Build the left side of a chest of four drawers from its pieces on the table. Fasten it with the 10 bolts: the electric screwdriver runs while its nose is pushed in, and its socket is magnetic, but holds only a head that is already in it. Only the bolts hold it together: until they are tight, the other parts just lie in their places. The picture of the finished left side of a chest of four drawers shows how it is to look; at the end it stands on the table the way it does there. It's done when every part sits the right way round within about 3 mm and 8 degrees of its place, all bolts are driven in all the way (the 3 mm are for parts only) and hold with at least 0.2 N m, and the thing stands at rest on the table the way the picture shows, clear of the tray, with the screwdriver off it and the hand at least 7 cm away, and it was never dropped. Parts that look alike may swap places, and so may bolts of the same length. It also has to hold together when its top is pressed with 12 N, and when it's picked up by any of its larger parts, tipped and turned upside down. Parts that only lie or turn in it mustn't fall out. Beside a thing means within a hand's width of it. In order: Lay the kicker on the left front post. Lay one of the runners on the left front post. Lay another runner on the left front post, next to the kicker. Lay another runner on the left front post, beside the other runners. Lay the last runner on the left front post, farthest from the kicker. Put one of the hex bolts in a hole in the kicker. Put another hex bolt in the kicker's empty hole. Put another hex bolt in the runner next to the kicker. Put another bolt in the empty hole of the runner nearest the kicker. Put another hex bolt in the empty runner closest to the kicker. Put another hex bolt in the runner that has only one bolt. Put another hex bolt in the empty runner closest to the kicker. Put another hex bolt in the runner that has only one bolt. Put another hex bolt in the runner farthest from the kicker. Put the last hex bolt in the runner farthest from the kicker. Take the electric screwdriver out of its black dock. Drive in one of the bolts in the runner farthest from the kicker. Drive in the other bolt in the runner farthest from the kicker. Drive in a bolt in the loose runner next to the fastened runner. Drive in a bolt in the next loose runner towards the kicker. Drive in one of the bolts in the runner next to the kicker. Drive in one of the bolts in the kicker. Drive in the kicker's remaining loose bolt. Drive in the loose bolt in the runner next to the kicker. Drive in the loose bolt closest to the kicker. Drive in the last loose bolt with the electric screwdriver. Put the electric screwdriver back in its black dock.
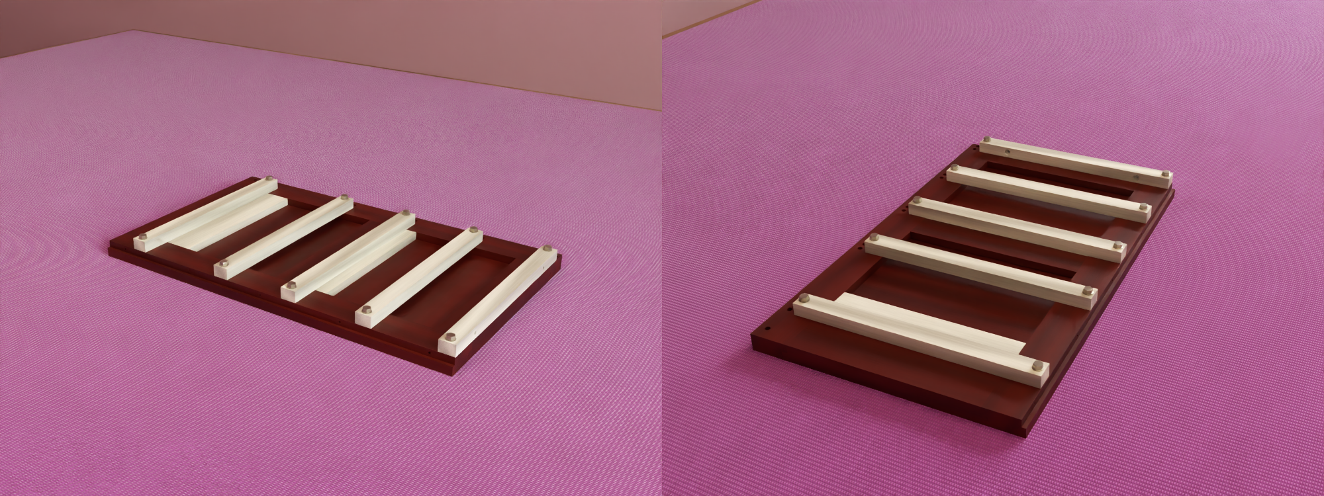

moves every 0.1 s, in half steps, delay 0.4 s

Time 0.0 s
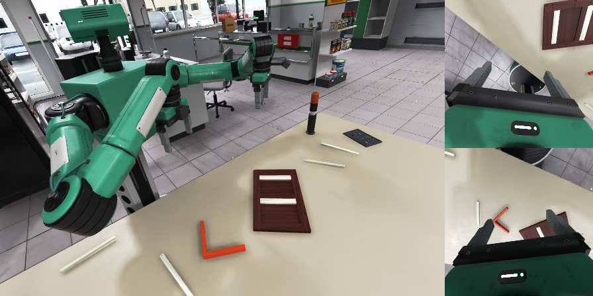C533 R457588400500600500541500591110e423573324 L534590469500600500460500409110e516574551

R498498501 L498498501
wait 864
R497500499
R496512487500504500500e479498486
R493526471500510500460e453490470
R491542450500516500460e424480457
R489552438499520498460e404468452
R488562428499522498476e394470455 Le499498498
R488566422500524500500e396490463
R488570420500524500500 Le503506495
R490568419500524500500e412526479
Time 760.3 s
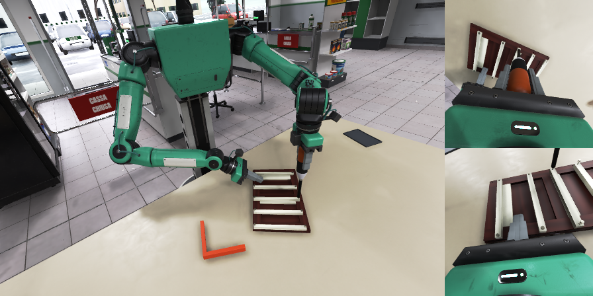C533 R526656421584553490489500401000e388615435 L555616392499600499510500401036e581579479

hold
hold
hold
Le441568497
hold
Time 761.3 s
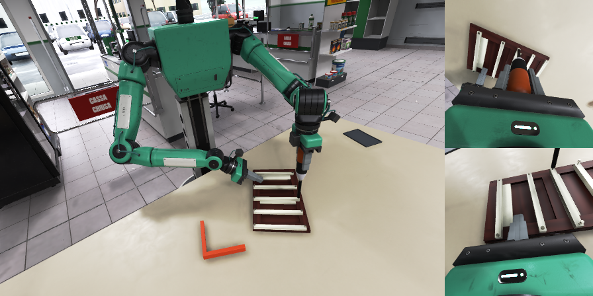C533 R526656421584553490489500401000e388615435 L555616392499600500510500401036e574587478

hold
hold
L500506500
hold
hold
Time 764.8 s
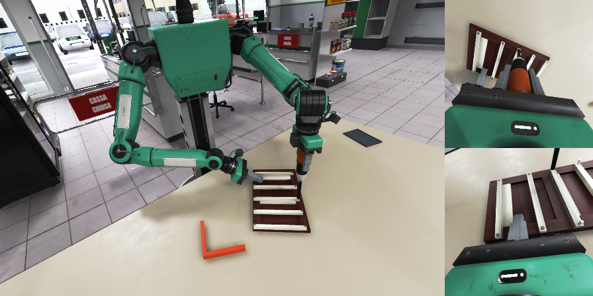C533 R526656421584553490489500401000e388615435 L555617392499600499510500401036e574588479

hold
Le400574487
hold
hold
hold
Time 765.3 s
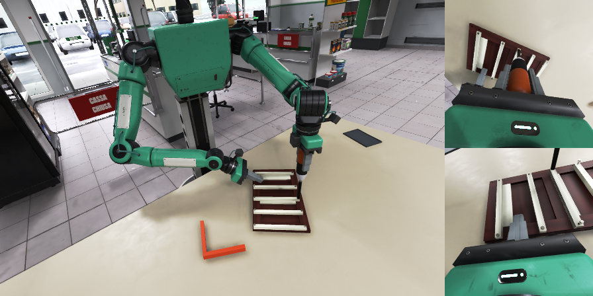C533 R526656421584553490489500401000e388615435 L555617392499600499510500401036e574588479

hold
hold
L497506499
hold
hold
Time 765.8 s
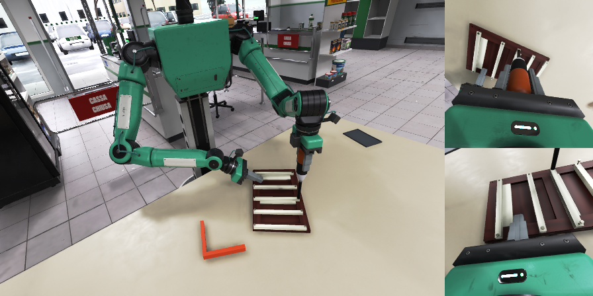C533 R526656421584553490489500401000e388615435 L555617392499600499511499401036e561597477

hold
hold
hold
hold
hold
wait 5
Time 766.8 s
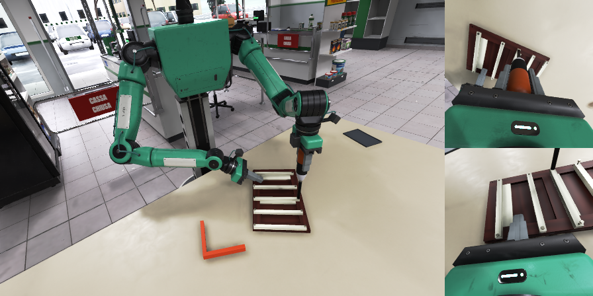C533 R526656421584553490489500401000e388615435 L555617392499600500510500401036e561597477

hold
hold
hold
hold
hold
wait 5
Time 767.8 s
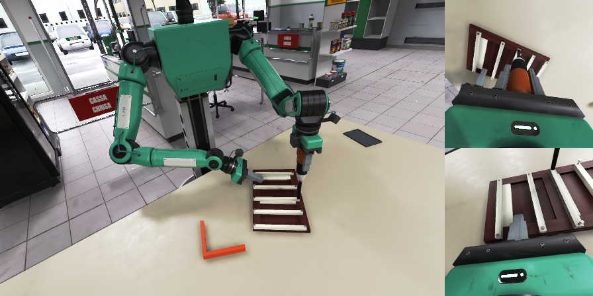C533 R526656421584553490489500401000e388615435 L555617392499600500510500401036e561597477

hold
hold
hold
hold
hold
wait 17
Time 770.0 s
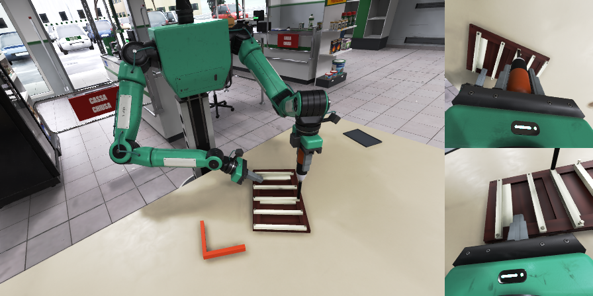C533 R526656421584553490489500401000e388615435 L555617392499600500510500401036e561597477

hold
hold
hold
hold
hold
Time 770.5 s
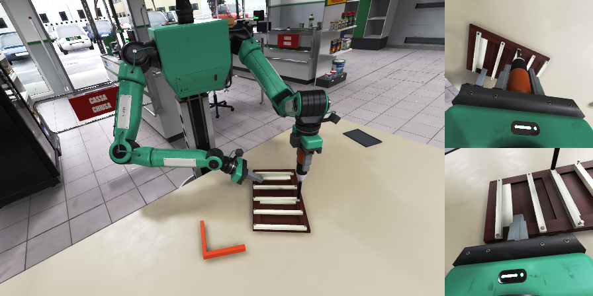C533 R526656421584553490489500401000e388615435 L555617392499600500510500401036e561597477

hold
hold
hold
hold
hold
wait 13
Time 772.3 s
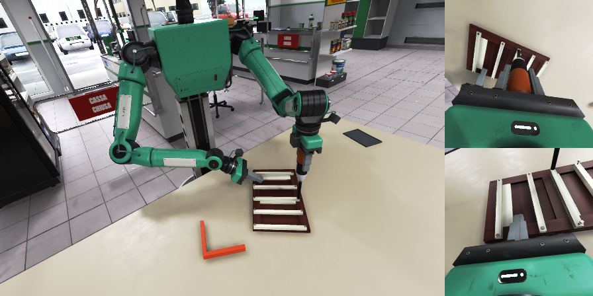C533 R526656421584553490489500401000e388615435 L555617392499600500510500401036e561597477

hold
hold
hold
hold
hold
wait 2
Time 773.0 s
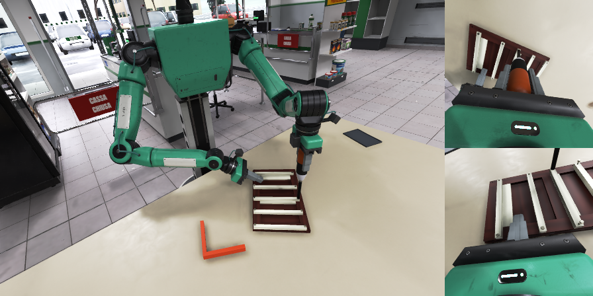C533 R526656421584553490489500401000e388615435 L555617392499600500510500401036e561597477

hold
hold
hold
hold
hold
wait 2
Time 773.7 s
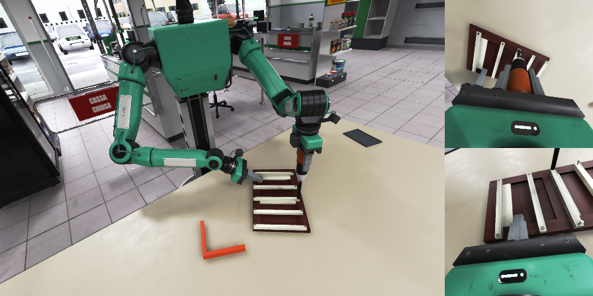C533 R526656421584553490489500401000e388615435 L555617392499600500510500401036e561597477

hold
hold
hold
hold
hold
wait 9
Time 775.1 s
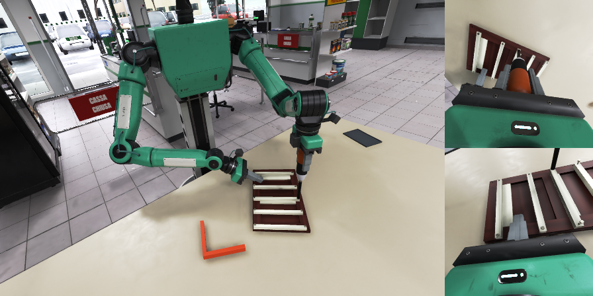C533 R526656421584553490489500401000e388615435 L555617392499600500510500401036e561597477

hold
hold
hold
hold
hold
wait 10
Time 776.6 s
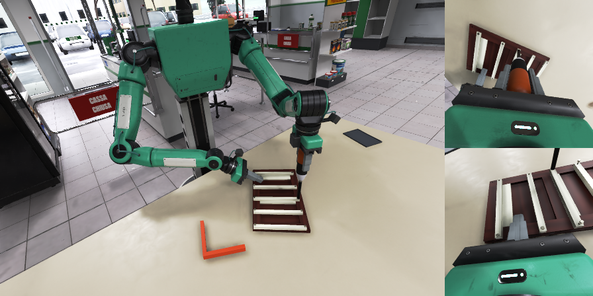C533 R526656421584553490489500401000e388615435 L555617392499600500510500401036e561597477

hold
hold
hold
hold
hold
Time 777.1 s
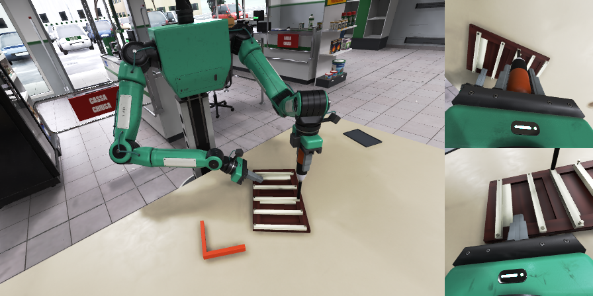C533 R526656421584553490489500401000e388615435 L555617392499600500510500401036e561597477

hold
hold
hold
hold
hold
hold
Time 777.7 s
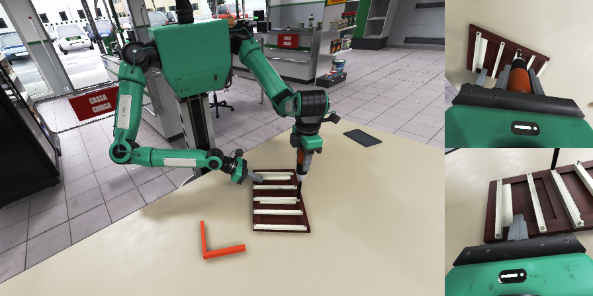C533 R526656421584553490489500401000e388615435 L555617392499600500510500401036e561597477

hold
hold
hold
hold
hold
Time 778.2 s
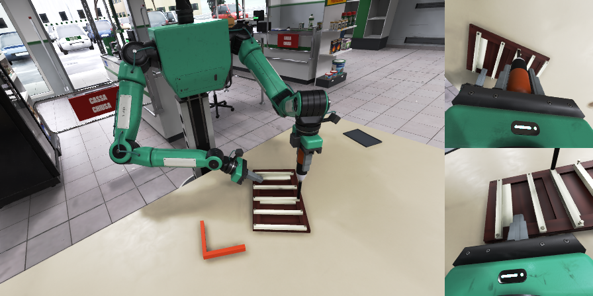C533 R526656421584553490489500401000e388615435 L555617392499600500510500401036e561597477

hold
hold
hold
hold
hold
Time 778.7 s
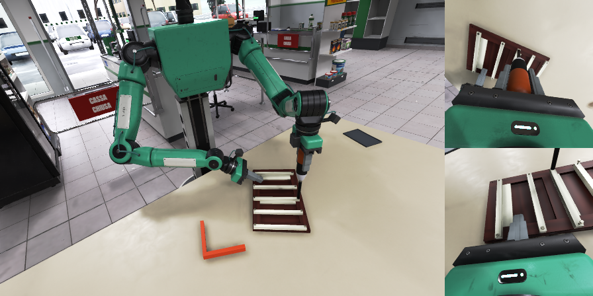C533 R526656421584553490489500401000e388615435 L555617392499600500510500401036e561597477

hold
hold
hold
hold
hold
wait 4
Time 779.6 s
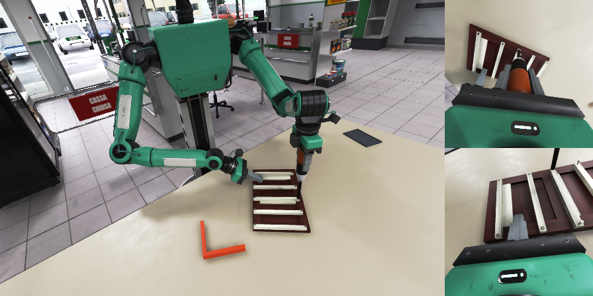C533 R526656421584553490489500401000e388615435 L555617392499600500510500401036e561597477

hold
hold
hold
hold
hold
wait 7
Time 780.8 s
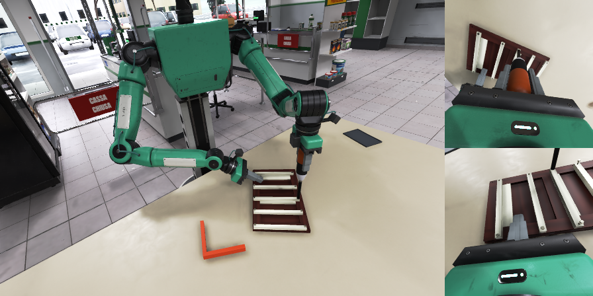C533 R526656421584553490489500401000e388615435 L555617392499600500510500401036e561597477

hold
hold
hold
hold
hold
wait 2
